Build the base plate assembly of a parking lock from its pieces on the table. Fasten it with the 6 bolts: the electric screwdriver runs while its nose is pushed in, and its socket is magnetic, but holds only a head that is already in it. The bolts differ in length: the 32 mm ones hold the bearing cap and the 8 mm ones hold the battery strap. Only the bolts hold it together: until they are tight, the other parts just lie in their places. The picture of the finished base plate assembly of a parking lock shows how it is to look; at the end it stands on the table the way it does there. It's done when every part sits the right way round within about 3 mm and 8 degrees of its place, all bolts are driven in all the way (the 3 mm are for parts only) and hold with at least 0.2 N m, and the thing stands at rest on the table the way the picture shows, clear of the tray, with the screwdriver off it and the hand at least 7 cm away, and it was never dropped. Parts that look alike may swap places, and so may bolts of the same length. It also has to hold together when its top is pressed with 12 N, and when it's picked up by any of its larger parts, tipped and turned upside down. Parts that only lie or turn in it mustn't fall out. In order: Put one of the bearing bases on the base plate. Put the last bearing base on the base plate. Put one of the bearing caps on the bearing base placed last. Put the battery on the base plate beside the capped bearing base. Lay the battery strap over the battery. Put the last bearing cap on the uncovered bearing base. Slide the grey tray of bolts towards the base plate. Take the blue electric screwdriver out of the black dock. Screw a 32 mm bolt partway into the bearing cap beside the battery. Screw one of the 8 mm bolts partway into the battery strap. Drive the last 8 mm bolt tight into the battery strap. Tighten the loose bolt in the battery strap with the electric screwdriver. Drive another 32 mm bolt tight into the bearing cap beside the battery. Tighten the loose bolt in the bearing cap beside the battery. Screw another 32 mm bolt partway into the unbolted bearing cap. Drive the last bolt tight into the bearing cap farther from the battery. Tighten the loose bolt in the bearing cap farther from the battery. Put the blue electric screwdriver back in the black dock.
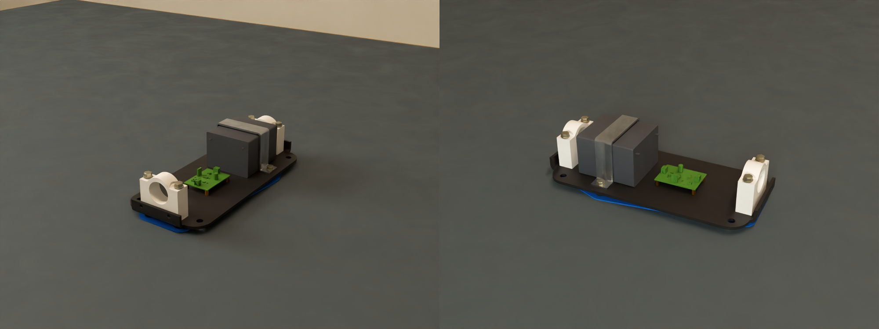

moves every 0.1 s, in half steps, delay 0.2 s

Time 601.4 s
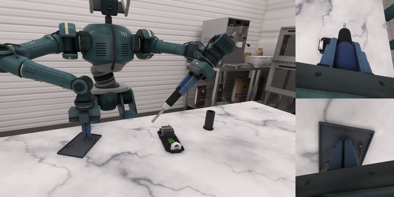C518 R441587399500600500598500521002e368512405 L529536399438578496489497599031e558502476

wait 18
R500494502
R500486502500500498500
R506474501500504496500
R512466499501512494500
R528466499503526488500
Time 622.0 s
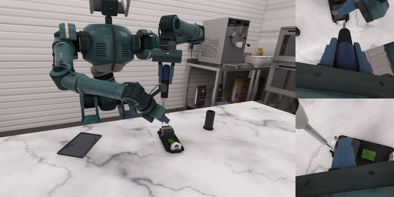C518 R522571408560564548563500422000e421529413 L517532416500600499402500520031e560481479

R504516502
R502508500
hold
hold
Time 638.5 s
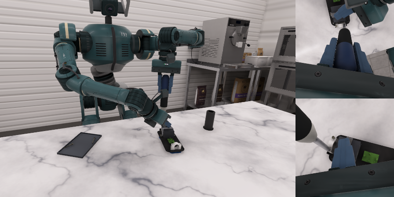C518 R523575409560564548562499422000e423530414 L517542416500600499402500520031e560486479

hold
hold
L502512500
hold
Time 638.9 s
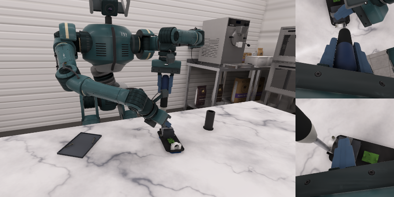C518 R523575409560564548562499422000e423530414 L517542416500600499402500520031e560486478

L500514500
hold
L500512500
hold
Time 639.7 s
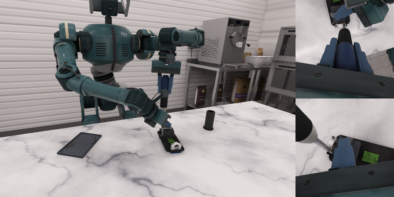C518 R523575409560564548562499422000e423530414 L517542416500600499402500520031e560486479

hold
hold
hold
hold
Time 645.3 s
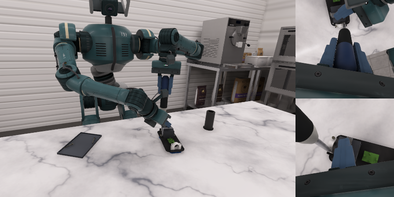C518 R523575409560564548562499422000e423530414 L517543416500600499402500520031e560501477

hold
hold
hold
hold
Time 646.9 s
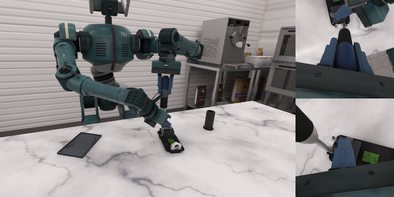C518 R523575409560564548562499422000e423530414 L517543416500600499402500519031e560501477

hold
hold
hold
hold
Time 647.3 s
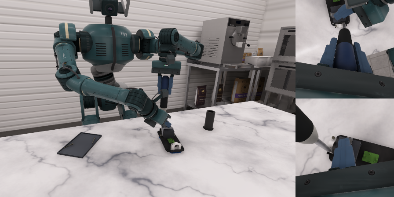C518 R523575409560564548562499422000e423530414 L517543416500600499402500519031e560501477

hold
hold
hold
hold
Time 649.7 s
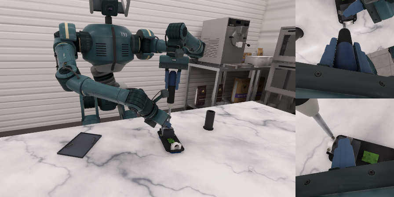C518 R523575409560564548562500422000e423530414 L525538417500600499402500520031e562499481

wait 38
L500500500
L500504500
L500508500
L500510500
L500508500
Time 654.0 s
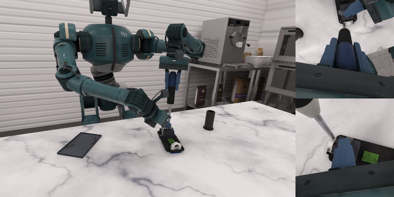C518 R523575409560564548562500422000e423530414 L524539417500600499402500520031e562500481

L500504502
L500502502498510500500
L500502500500530500500
L500502500500544500500
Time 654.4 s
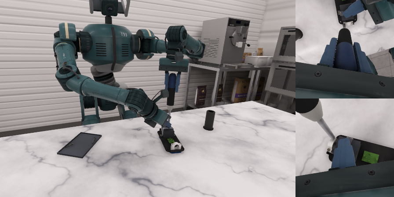C518 R523575409560564548562500422000e423530414 L524540418500600498402500521031e563500481

R500500500 L500504500500548500500
L500504500500550500500
L500504500500550500500
L500504500500550500500
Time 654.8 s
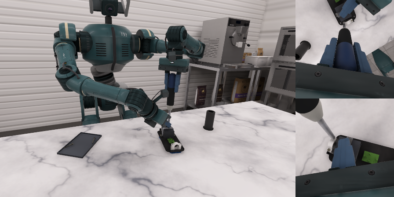C518 R523575409560564548563499422000e423530414 L524540418499600499417500555031e563500482

L500504500500550500500
L500504500500550500500
L498504500500550500500
L498502500500548500500
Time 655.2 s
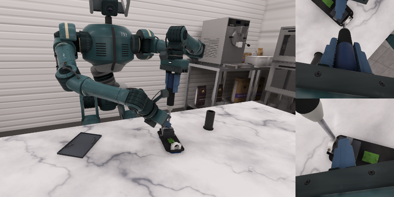C518 R523575409560564548563500422000e423530414 L524541418498600499444500583031e563500482

L500500500500548500500
L500502500500540500500
L500502500500520500500
hold
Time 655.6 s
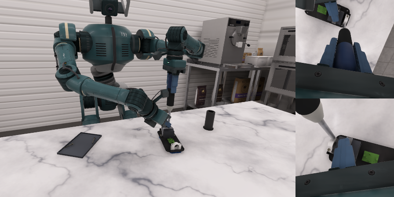C518 R523575409560564548562500422000e423530414 L524541418498600500473500596031e562500481

hold
L500502500500500500500
hold
hold
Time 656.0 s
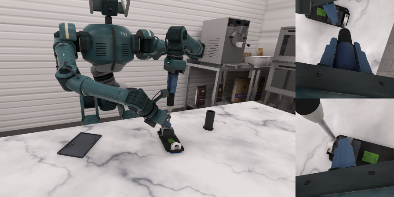C518 R523575409560564548562499422000e423530414 L524541418498600500478500598031e562500481

hold
hold
hold
hold
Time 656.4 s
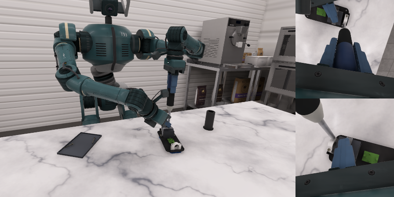C518 R523575409560564548562500422000e423530414 L524541418499600500478500598031e562500481

hold
hold
hold
hold
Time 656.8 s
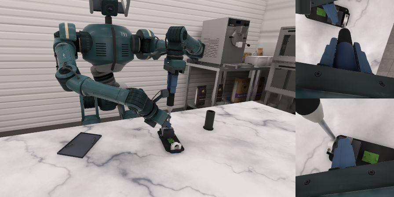C518 R523575409560564548562500422000e423530414 L524541418499600500478500598031e562500481

hold
hold
hold
hold
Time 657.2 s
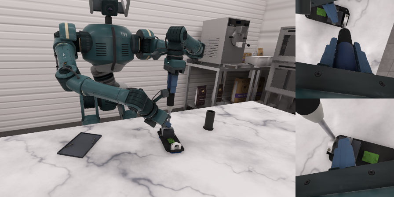C518 R523575409560564548563500422000e423530414 L524541418499600500478500598031e562500481

hold
hold
hold
hold
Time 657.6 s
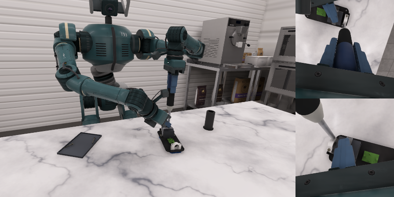C518 R523575409560564548562500422000e423530414 L524541418499600500478500598031e562500481

hold
hold
hold
hold
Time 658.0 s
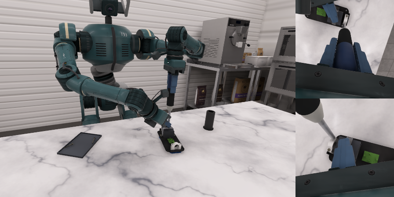C518 R523575409560564548562500422000e423530414 L524541418499600500478500598031e562500481

hold
hold
hold
hold
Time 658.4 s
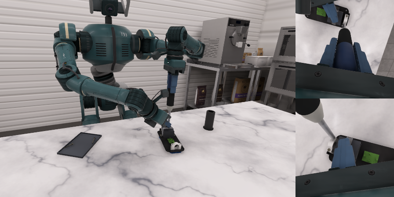C518 R523575409560564548562500422000e423530414 L524541418499600500478500598031e562500481

hold
L500506500
L500508500
L500508500
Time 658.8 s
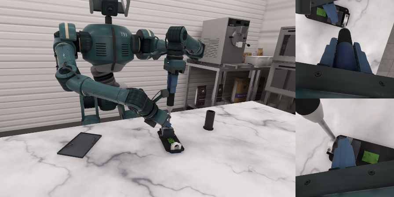C518 R523575409560564548562499422000e423530414 L524541418499600500478500598031e562500481

L500508500
L500508500
L500510500
hold
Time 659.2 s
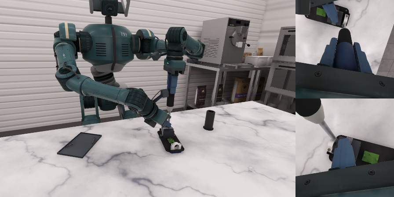C518 R523575409560564548562499422000e423530414 L524541418499600500478500598031e562501481

hold
L500508500
L500510500
hold
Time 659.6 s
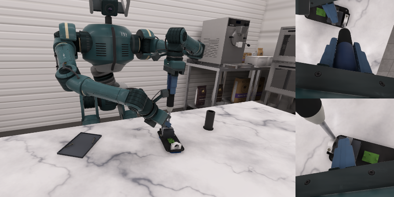C518 R523575409560564548562499422000e423530414 L524542418499600500478500598031e562501481

hold
L500510500
hold
hold
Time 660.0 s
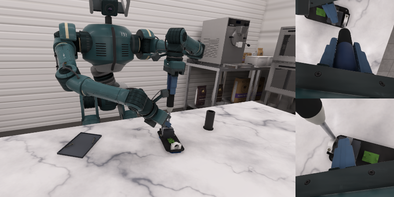C518 R523575409560564548563499422000e423530414 L524542418499600500478500598031e562501481

L500510500
hold
hold
hold
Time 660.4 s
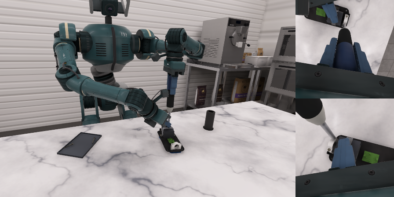C518 R523575409560564548562499422000e423530414 L524542418499600500478500598031e562501481

L500510500
hold
hold
L500510498
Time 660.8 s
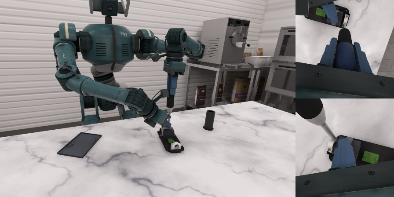C518 R523575409560564548562499422000e423530414 L524543418499600500478500598031e562501481

hold
L500510500
hold
hold
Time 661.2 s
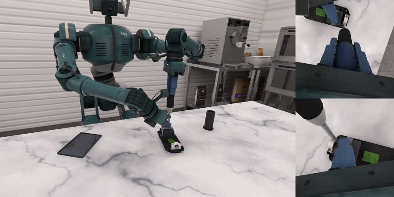C518 R523575409560564548562499422000e423530414 L524543418499600500478500597031e562501481

hold
L500510498
hold
L500510500
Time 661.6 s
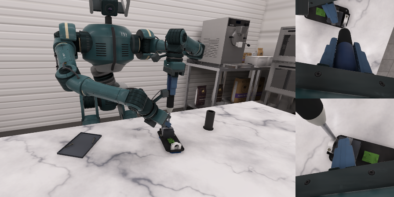C518 R523575409560564548562499422000e423530414 L524543418499600500477500597031e562501481

hold
hold
hold
hold
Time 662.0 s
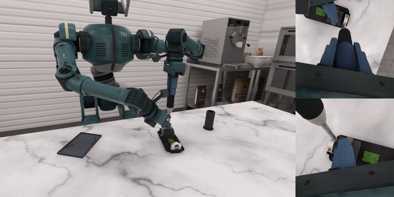C518 R523575409560564548562499422000e423530414 L524543418499600500477500597031e562501481

hold
hold
hold
hold
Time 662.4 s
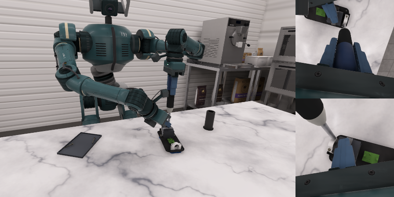C518 R523575409560564548562499422000e423530414 L524543418499600500478500598031e562501481

hold
hold
hold
Le496528500
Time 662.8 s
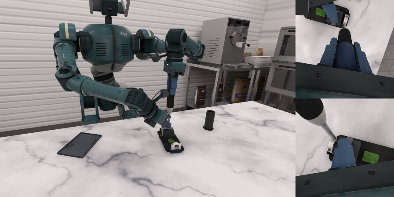C518 R523575409560564548562499422000e423530414 L524543418499600500478500598031e562501481

L500512500
hold
hold
hold
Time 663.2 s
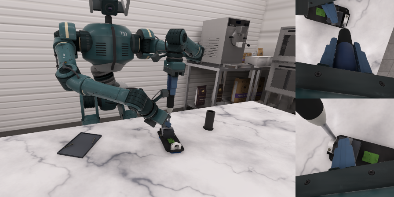C518 R523575409560564548562499422000e423529414 L524543418499600500478500598031e562504481

hold
hold
hold
hold
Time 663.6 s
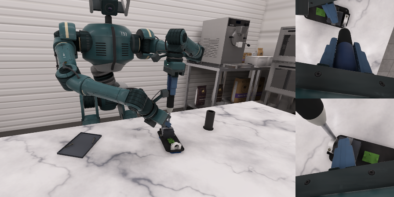C518 R523575409560564548562499422000e423530414 L524543418499600500478500598031e562504481

hold
hold
hold
hold
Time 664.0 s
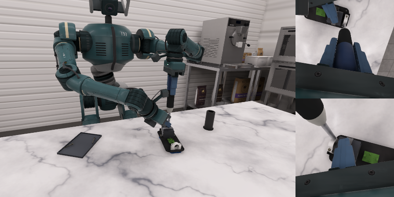C518 R523575409560564548563499422000e423530414 L524543418499600500478500598031e562504481

hold
hold
hold
hold
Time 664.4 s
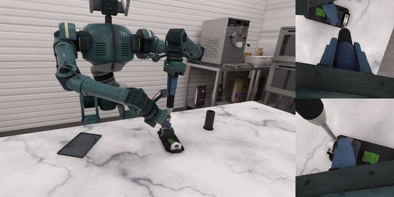C518 R523575409560564548562499422000e423529414 L524543418499600500478500598031e562504481

hold
hold
hold
hold
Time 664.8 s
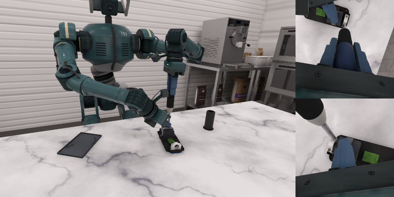C518 R523575409560564548562499422000e423529414 L524543418499600500478500598031e562504481

hold
hold
hold
hold
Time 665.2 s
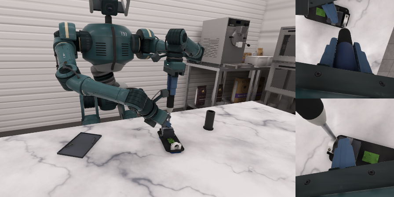C518 R523575409560564548562499422000e423529414 L524543418499600500478500598031e562504481

hold
hold
hold
hold
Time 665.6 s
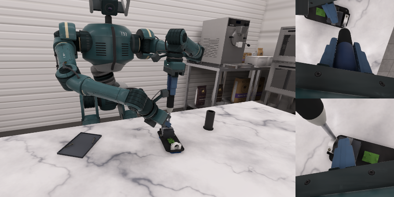C518 R523575409560564548562499422000e423529414 L524543418499600500478500598031e562504481

hold
hold
hold
hold
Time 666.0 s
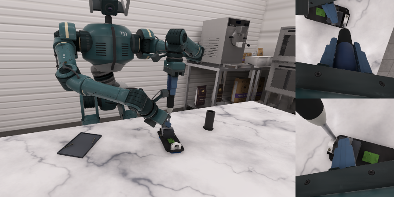C518 R523575409560564548562499422000e423529414 L524543418499600500478500598031e562504481

hold
hold
hold
hold
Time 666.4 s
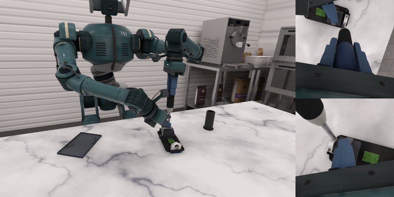C518 R523575409560564548562499422000e423529414 L524543418499600500478500598031e562504481

hold
hold
hold
hold
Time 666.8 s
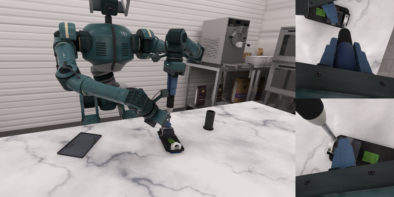C518 R523575409560564548562499422000e423529414 L524543418499600500478500598031e562504481

hold
hold
hold
hold
